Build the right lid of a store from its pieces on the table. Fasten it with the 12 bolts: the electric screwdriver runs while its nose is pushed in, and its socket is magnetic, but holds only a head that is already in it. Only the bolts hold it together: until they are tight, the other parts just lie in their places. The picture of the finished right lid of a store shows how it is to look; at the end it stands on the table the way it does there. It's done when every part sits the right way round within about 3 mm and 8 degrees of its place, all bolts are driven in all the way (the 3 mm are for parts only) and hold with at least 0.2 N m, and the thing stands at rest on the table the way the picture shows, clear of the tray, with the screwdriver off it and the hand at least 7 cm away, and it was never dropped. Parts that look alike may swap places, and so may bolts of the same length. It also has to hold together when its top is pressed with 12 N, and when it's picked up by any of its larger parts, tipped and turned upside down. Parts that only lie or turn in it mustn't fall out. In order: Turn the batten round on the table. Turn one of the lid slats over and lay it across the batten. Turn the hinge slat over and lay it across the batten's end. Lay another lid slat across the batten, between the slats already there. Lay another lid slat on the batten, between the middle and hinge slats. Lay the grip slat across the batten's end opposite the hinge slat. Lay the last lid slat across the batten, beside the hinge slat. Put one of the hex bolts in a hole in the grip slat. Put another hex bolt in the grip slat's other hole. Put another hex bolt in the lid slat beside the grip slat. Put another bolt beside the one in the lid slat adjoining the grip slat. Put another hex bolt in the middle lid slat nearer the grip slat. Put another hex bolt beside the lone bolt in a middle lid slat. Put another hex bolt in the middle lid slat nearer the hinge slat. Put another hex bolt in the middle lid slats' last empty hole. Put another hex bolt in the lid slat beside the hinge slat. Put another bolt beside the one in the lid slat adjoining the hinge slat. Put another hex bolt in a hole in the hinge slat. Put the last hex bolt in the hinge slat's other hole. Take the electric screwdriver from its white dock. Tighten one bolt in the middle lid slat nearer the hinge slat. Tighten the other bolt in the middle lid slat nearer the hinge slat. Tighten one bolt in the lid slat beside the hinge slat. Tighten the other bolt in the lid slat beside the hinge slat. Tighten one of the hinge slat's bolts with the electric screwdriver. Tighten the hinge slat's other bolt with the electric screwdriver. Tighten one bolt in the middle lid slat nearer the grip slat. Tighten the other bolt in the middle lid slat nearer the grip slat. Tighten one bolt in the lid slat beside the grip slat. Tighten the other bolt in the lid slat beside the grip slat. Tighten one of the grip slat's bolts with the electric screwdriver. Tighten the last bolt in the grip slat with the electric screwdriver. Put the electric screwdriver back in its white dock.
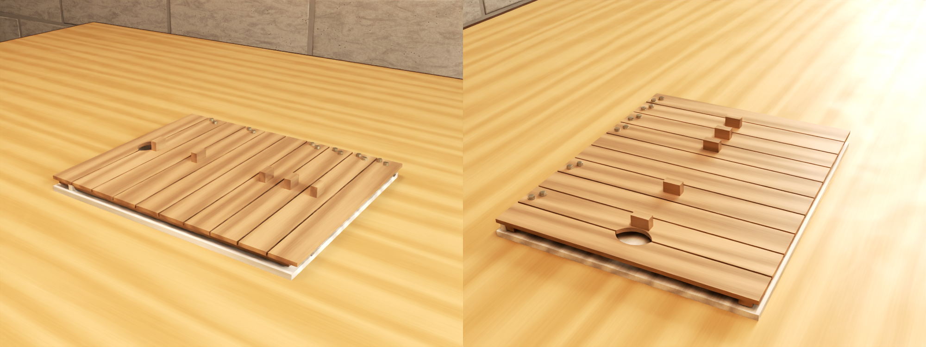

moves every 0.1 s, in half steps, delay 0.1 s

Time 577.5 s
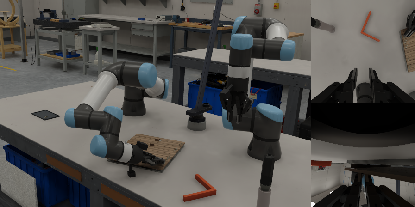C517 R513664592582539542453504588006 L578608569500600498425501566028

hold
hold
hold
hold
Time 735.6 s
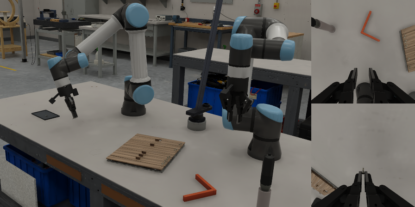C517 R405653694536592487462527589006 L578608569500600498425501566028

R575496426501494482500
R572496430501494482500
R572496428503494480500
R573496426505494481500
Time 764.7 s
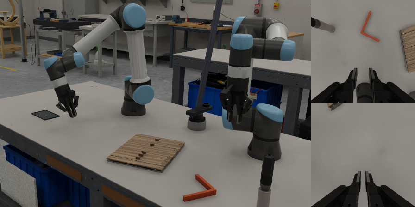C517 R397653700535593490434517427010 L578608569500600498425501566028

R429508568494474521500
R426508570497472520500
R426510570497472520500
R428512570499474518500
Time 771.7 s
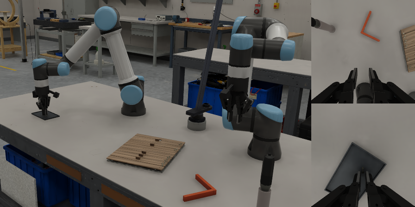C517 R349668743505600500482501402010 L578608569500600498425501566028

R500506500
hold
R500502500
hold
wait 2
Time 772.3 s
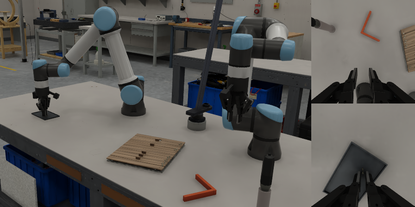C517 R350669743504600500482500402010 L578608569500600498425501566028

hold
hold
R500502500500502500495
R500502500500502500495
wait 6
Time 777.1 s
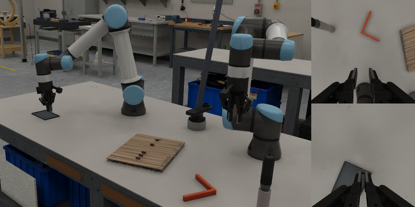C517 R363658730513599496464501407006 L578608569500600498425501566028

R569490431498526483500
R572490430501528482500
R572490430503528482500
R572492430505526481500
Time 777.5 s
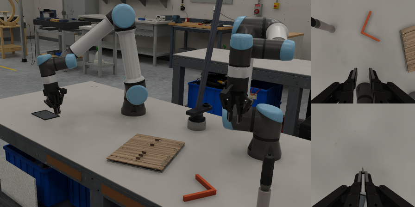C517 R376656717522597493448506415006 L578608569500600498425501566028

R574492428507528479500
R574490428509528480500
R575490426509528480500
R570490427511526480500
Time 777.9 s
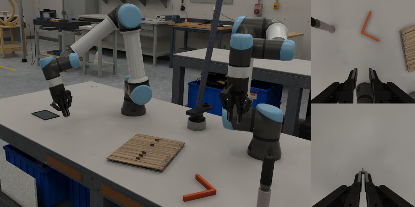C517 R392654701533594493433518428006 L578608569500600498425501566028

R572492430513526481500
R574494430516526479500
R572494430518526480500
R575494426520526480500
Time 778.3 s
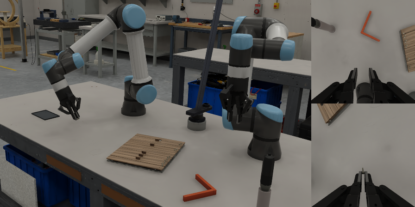C517 R410652684546589495423537447006 L578608569500600498425501566028

R573496426521526483500
R572498428523526483500
R572498430523524483500
R572498428525524482500
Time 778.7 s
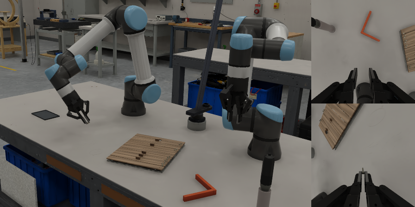C517 R426651668556583500421553471006 L578608569500600498425501566028

R572498430527524482500
R572498430529522485500
R575498426530522487500
R572500428532522488500
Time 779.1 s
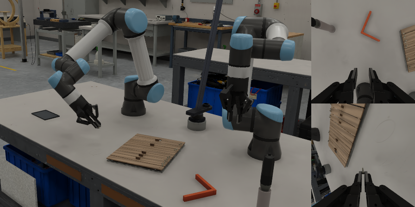C517 R442650652565576506424565496006 L578608569500600498425501566028

R574500428534522488500
R572502428536520489500
R573502426537520491500
R572504430537520493500
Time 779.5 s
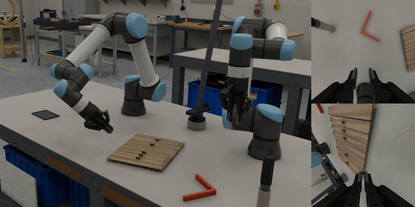C517 R458650637572568515431567526006 L578608569500600498425501566028

R569502431537518493500
R572504430541518494500
R570504429540516496500
R575504426542516498500
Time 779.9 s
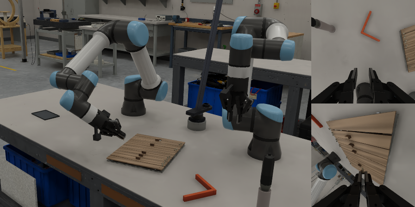C517 R474651622577560524438557554006 L578608569500600498425501566028

R573506426544516499500
R572506430544514499500
R570506429543514501500
R570506429545514503500
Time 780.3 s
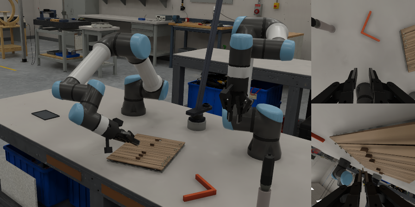C517 R488651608579552532444539574006 L578608569500600498425501566028

R569508431546512506500
R569512433544510505500
R564514438540508506500
R547524454530506504500
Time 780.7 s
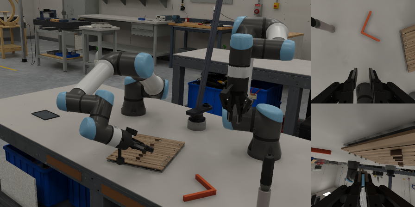C517 R505653591580543542451505587006 L578608569500600498425501566028

R530532471520506501500
R514534485511504499500
R505530495
R498520499
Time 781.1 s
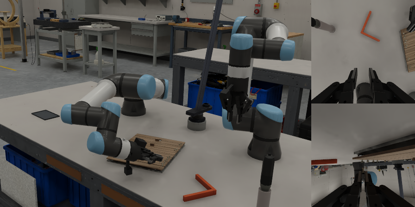C517 R510658586580539545454493588006 L578608569500600498425501566028

R496510499
hold
hold
hold
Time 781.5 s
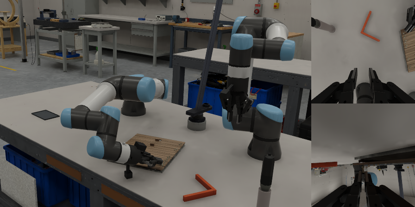C517 R510661586581539545454493588006 L578608569500600498425501566028

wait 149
R500502500
R500506500
R501506498
R501504498
R501502498
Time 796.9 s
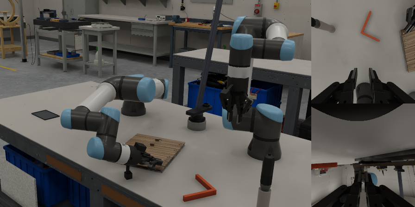C517 R510662585581539545454493588006 L578608569500600498425501566028

hold
R500502500
hold
hold
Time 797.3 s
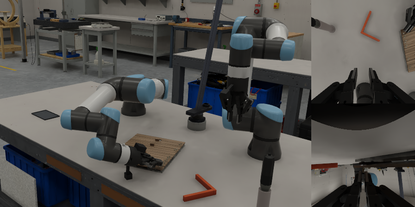C517 R510662585581539545454493588006 L578608569500600498425501566028

R500500500
R500502500
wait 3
R500502500
hold
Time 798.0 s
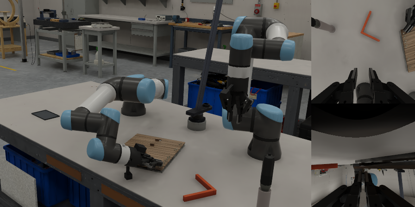C517 R510663585581539545454494588006 L578608569500600498425501566028

hold
hold
R502502501
hold
hold
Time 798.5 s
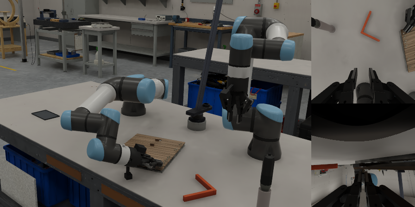C517 R510663585581539545454494588006 L578608569500600498425501566028

R498500499
R498502501
hold
hold
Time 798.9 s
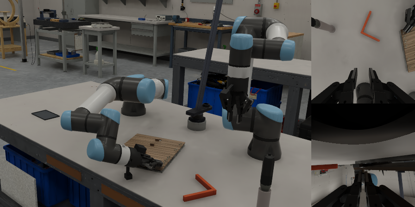C517 R510663585581539545454494588006 L578608569500600498425501566028

hold
R500502500
hold
hold
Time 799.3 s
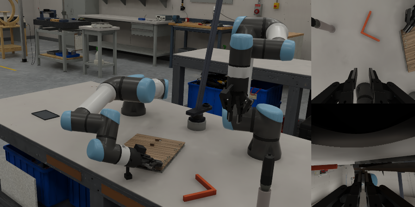C517 R510664586581539545454494588006 L578608569500600498425501566028

hold
hold
hold
hold
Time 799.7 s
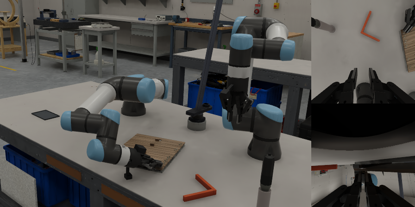C517 R510664586581539545454493588006 L578608569500600498425501566028

hold
hold
hold
hold
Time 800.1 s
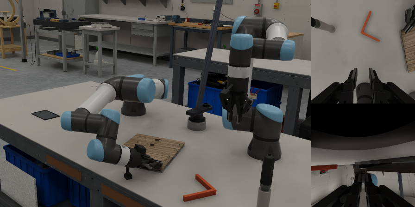C517 R510664586581539545454494588006 L578608569500600498425501566028

hold
hold
hold
hold
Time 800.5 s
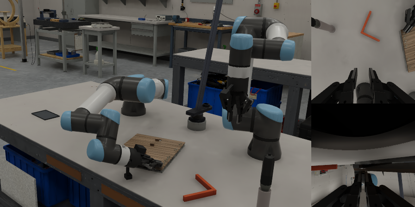C517 R510664586581539545454494588006 L578608569500600498425501566028

hold
hold
hold
hold
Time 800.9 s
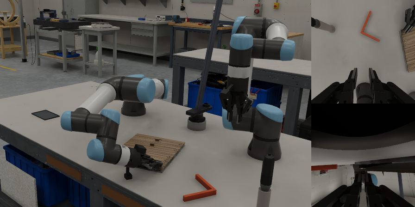C517 R510664586581539545454494588006 L578608569500600498425501566028

hold
hold
hold
hold
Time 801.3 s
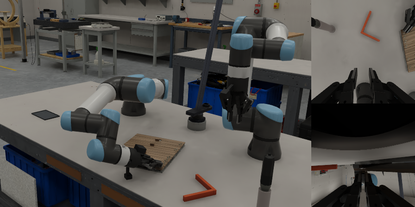C517 R510664586581539545454494588006 L578608569500600498425501566028

hold
hold
hold
hold
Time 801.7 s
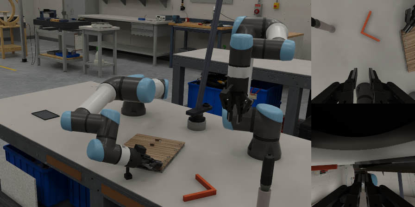C517 R510664586581539545454494588006 L578608569500600498425501566028

hold
hold
hold
hold
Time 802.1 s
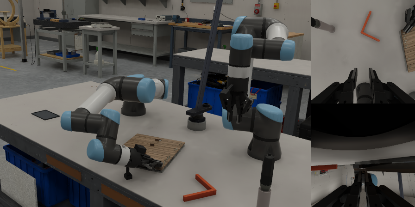C517 R510664586581539545454494588006 L578608569500600498425501566028

hold
hold
hold
hold
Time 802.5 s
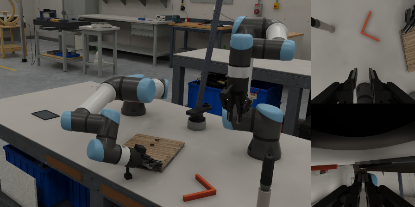C517 R510664586581539545454494588006 L578608569500600498425501566028

hold
hold
hold
hold
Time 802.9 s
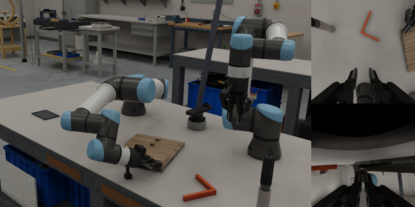C517 R510664586581539545454494588006 L578608569500600498425501566028

hold
hold
hold
hold
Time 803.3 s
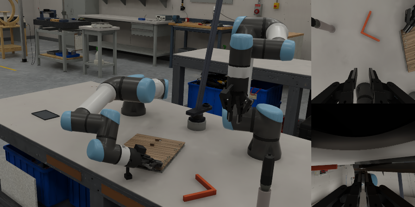C517 R510664586581539545454494588006 L578608569500600498425501566028

hold
hold
hold
hold
hold
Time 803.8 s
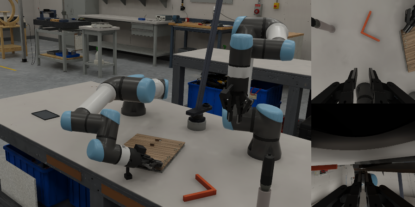C517 R510664586581539545454494588006 L578608569500600498425501566028

hold
hold
hold
hold
hold
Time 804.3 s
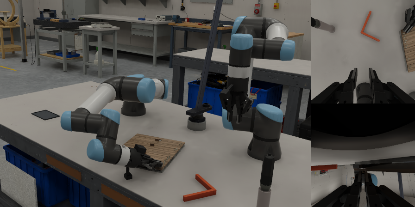C517 R510664586581539545454494588006 L578608569500600498425501566028

hold
hold
hold
hold
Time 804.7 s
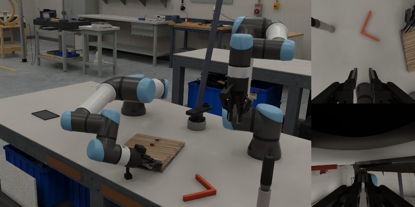C517 R510664586581539545454494588006 L578608569500600498425501566028

hold
hold
hold
hold
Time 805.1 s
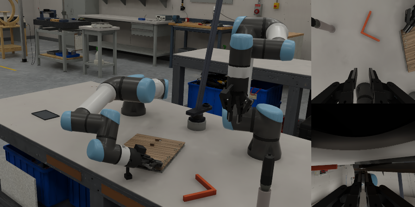C517 R510664586581539545454494588006 L578608569500600498425501566028

hold
hold
hold
hold
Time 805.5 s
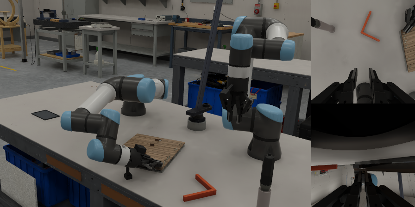C517 R510664586581539545454494588006 L578608569500600498425501566028

hold
hold
hold
hold
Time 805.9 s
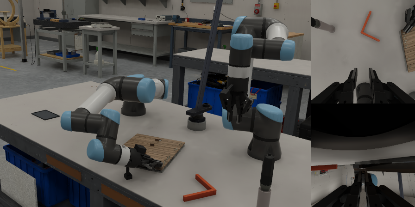C517 R510664586581539545454494588006 L578608569500600498425501566028

hold
hold
hold
hold
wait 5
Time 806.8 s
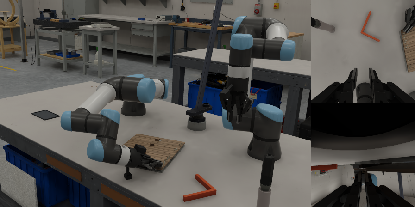C517 R510664586581539545454494588006 L578608569500600498425501566028

hold
hold
hold
hold
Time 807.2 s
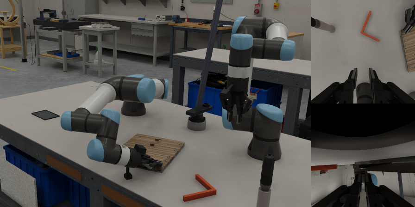C517 R510664586581539545454494588006 L578608569500600498425501566028

hold
hold
hold
hold
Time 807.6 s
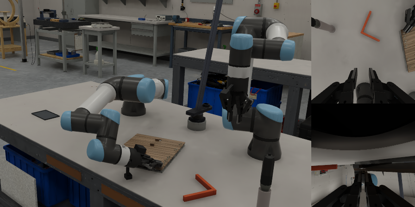C517 R510664586581539545454494588006 L578608569500600498425501566028

hold
hold
hold
hold
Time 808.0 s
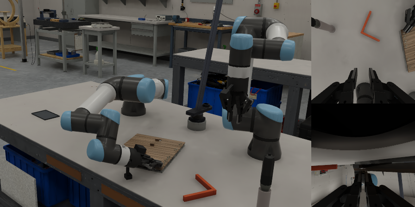C517 R510664586581539545454494588006 L578608569500600498425501566028

hold
hold
hold
hold
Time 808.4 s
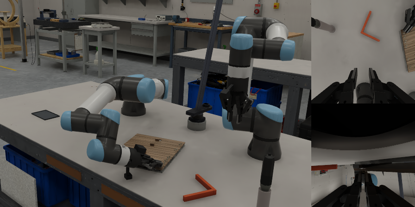C517 R510664586581539545454494588006 L578608569500600498425501566028

hold
hold
hold
hold
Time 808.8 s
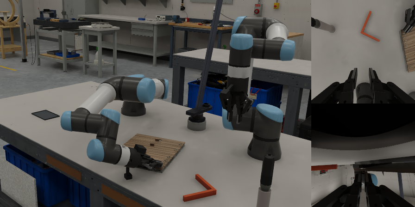C517 R510664586581539545454494588006 L578608569500600498425501566028

hold
hold
hold
hold
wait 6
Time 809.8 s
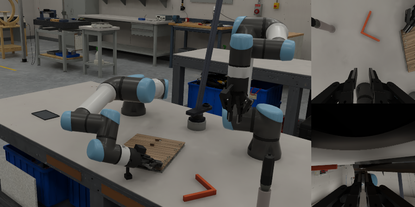C517 R510664586581539545454494588006 L578608569500600498425501566028

hold
hold
hold
hold
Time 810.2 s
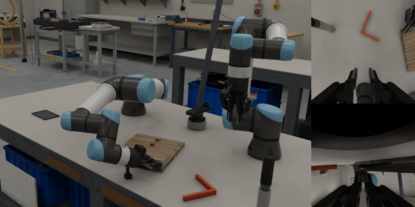C517 R510664586581539545454494588006 L578608569500600498425501566028

hold
hold
hold
hold
